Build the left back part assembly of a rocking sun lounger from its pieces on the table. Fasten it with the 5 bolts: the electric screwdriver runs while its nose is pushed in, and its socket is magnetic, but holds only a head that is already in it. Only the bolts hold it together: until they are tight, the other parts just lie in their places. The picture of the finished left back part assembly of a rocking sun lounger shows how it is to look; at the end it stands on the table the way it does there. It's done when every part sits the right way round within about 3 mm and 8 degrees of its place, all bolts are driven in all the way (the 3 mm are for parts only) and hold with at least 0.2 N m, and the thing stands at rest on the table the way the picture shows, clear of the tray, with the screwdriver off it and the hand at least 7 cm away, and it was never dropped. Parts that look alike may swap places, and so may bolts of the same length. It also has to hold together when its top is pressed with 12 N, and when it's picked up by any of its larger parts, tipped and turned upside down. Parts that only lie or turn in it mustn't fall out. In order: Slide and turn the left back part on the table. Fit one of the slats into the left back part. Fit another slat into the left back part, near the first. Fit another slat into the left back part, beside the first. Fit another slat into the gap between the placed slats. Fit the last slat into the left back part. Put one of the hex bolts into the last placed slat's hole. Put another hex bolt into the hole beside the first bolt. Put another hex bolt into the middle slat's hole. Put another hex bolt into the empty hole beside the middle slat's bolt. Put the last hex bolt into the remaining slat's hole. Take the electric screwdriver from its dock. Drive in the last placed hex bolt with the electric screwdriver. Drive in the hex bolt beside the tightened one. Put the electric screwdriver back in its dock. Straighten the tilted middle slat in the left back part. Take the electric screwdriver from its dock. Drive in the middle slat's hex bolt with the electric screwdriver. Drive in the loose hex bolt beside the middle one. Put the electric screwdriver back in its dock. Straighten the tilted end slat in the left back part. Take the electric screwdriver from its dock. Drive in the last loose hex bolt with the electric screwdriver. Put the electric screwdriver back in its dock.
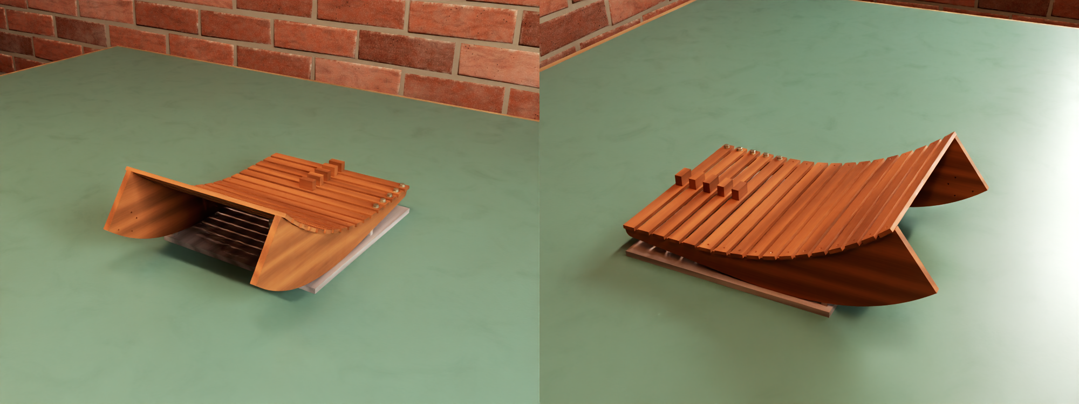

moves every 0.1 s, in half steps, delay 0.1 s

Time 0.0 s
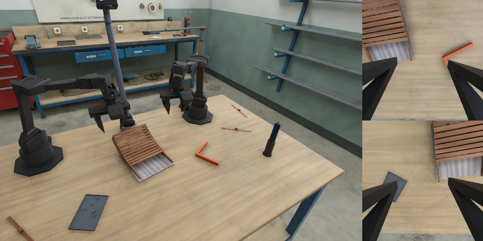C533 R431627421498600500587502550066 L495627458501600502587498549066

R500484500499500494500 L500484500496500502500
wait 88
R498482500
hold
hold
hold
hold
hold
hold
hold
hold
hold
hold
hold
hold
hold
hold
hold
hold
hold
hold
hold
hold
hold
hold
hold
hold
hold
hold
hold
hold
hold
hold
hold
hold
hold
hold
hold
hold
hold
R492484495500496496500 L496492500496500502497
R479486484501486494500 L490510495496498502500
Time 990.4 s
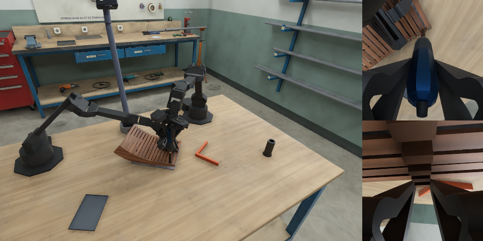C533 R500678449568573487523496597017 L490643428490599486576499435028

hold
hold
hold
hold
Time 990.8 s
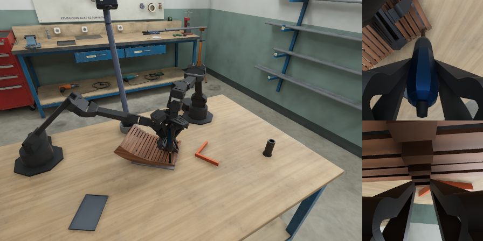C533 R500678449568573487523496597017 L490643428490599486576499435028

hold
hold
hold
hold
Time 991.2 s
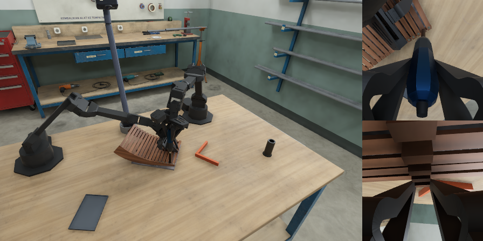C533 R500678449568573487523496597017 L490643428490599486576499435028

hold
hold
hold
hold
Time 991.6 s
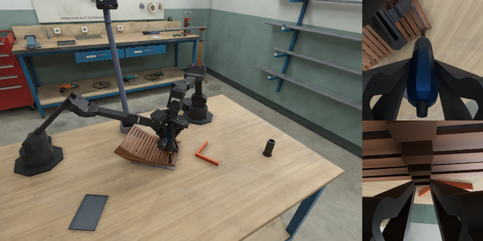C533 R500678449568573487523496597017 L490643428490599486576499435028

hold
L496482496
L497482494494500503500
hold
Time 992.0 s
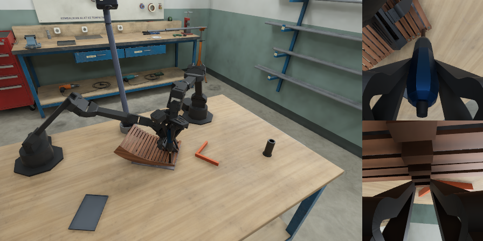C533 R500678449568573487523496597017 L490643428490599487576499435028

L497484494
hold
hold
hold
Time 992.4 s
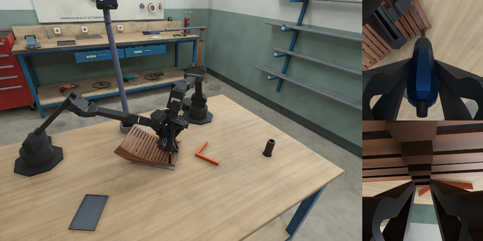C533 R500678449568573487523496597017 L490643428490598486576499435028

hold
hold
hold
hold
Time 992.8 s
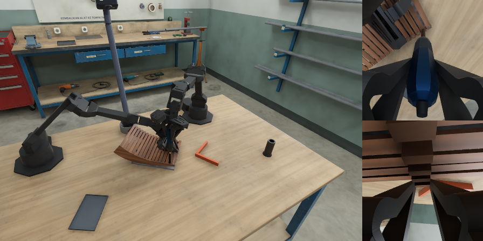C533 R500678449568573487523496597017 L490643428490598486576499435028

hold
hold
hold
hold
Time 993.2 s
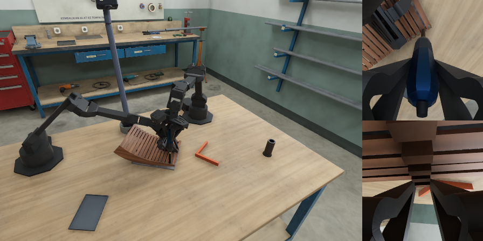C533 R500678449568573487523496597017 L490643428490598486576499435028

hold
hold
hold
hold
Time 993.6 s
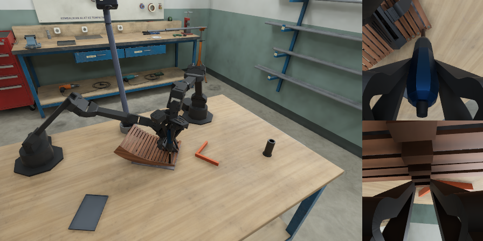C533 R500678449568573487523496597017 L490643428490599486576499435028

hold
hold
L498486496496500502500
L498488496
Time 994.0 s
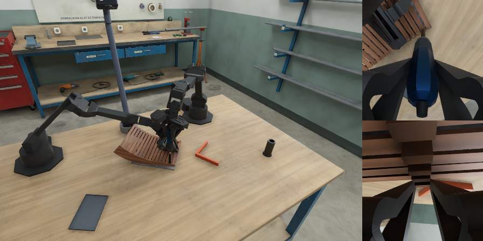C533 R500678449568573487523496597017 L490643428490599486576499435028

L498494496498500502500
L498498496500500500500
L498504498502500500500
L498508498
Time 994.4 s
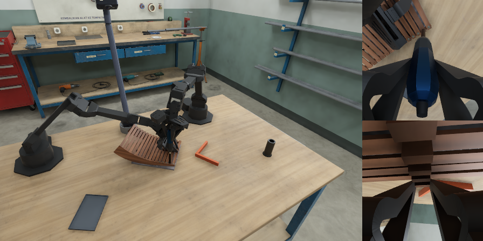C533 R500678449568573487523496597017 L490644428490599487576499435028

L498508500502500500500
L500506500
hold
hold
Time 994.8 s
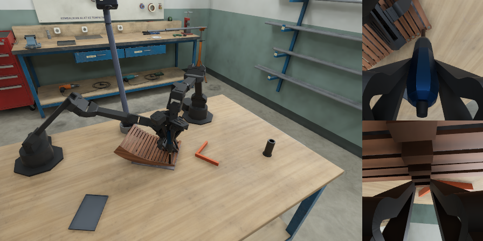C533 R500678449568573487523496597017 L490644428490599487576499435028

hold
hold
hold
hold
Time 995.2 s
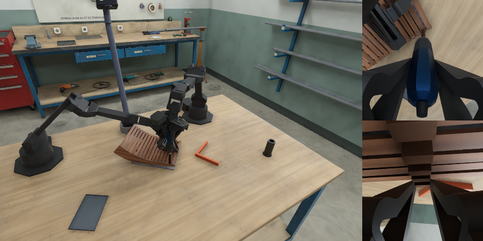C533 R500678449568573487523496597017 L490644428490599487576499435028

hold
hold
hold
hold
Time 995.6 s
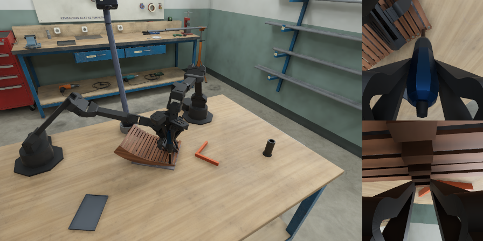C533 R500678449568573487523496597017 L490644428490599487576499435028

hold
hold
hold
hold
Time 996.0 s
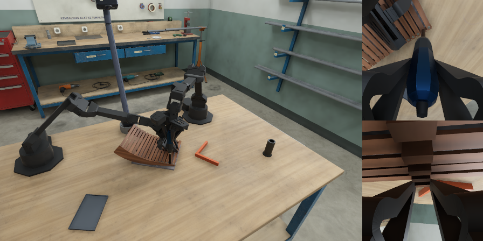C533 R500678449568573487523496597017 L490644428490599487576499435028

hold
hold
hold
hold
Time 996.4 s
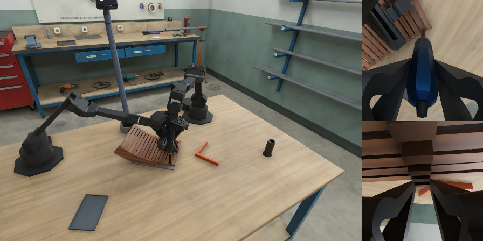C533 R500678449568573487523496597017 L490644428490599487576499435028

hold
hold
hold
hold
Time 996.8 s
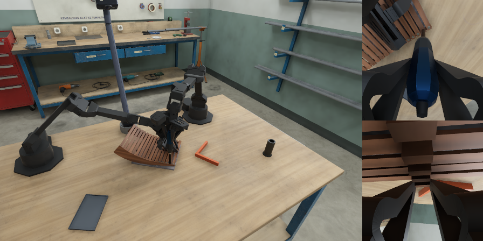C533 R500678449568573487523496597017 L490644428490599487576499435028

hold
hold
hold
hold
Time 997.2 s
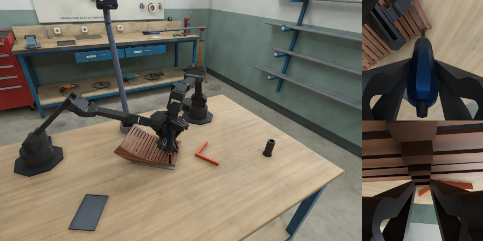C533 R500678449568573487523496597017 L490644428490599487576499435028

hold
hold
hold
hold
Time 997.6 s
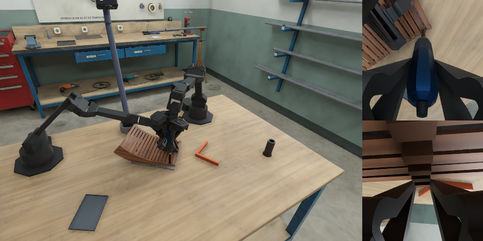C533 R500678449568573487523496597017 L490644428490599487576499435028

hold
hold
hold
hold
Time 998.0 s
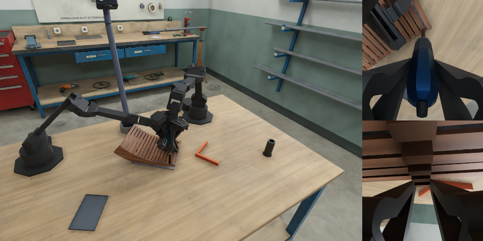C533 R500678449568573487523496597017 L490644428490599487576499435028

hold
hold
hold
hold
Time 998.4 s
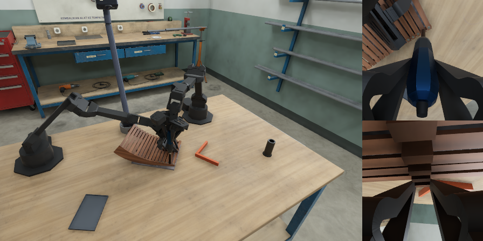C533 R500678449568573487523496597017 L490644428490599487576499435028

hold
hold
hold
hold
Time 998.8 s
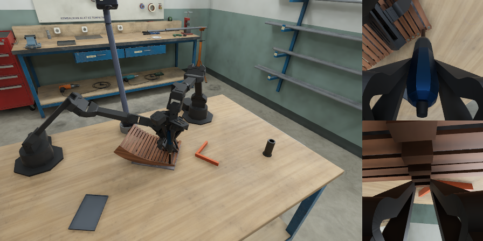C533 R500678449568573487523496597017 L490644428490599487576499435028

hold
hold
hold
hold
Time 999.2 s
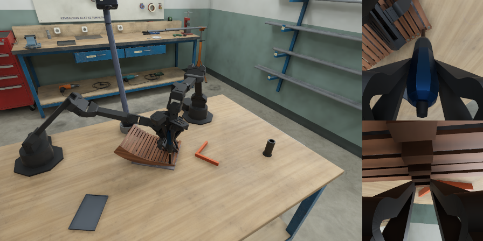C533 R500678449568573487523496597017 L490645428490599487576499435028

hold
hold
hold
R508464499
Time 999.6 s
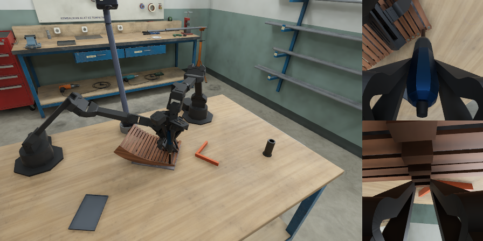C533 R500678449568573487523496597017 L490645428490599487576499435028

R502488496500500498500
R495516492500502504500 L500498500
R491530489499502508500 L502474498494500501500
R485540489499502512500 L504450496490498505500
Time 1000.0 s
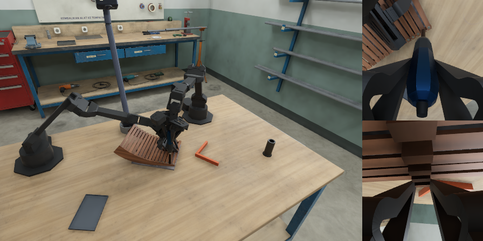C533 R500678449568573487523496597017 L490644428490599487576499435028

R485542489 L504448496
L504452494494498503500
L502448494
R487538489 L502442494
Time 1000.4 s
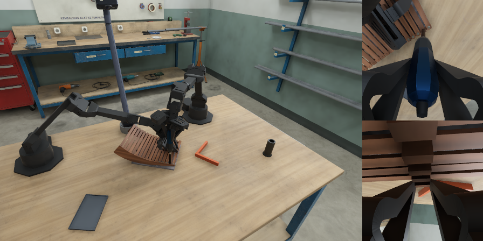C533 R500678449567573487522496597017 L490643428490599487576499435028

R493510489500502504500 L500440502490500503500
R501482492500502498500 L497434508486502505500
R504468496501502494500 L497438510484502505500
R508458499501500492500
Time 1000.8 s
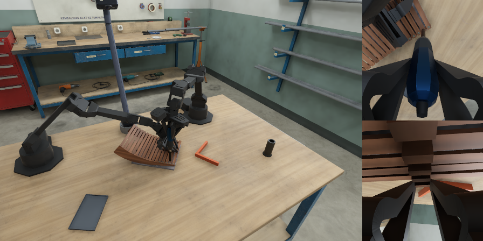C533 R500678449567573487522496597017 L490640428490599487576499435028

R510450501501500490500
R514444501501500488500
R514442503
L496452506
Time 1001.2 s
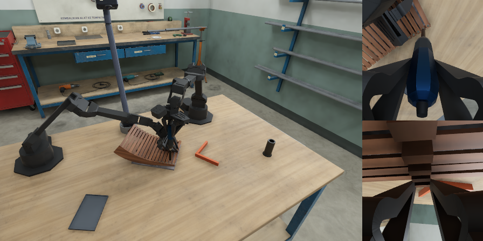C533 R500678449567573487523496597017 L490638428490598485576498435028

R512448503
R512452503501500490500
R512454503
hold
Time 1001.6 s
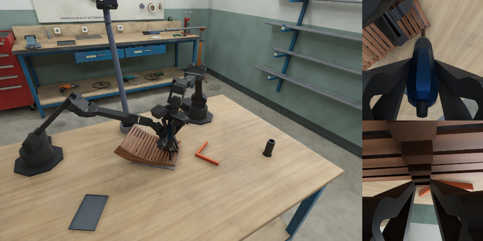C533 R500678449567573487523496597017 L490638428490598485576498435028

hold
hold
hold
hold
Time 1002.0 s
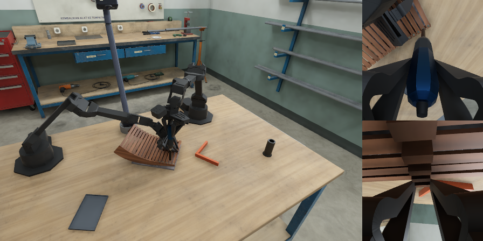C533 R500678449567573487523496597017 L490638428490598485576498435028

hold
hold
hold
hold
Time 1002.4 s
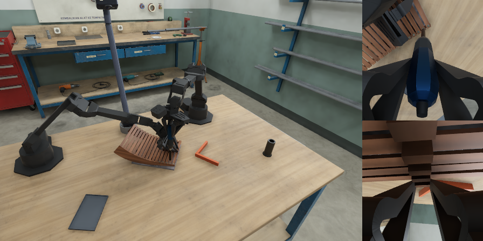C533 R500678449567573487523496597017 L490638428490598485576498435028

hold
hold
hold
hold
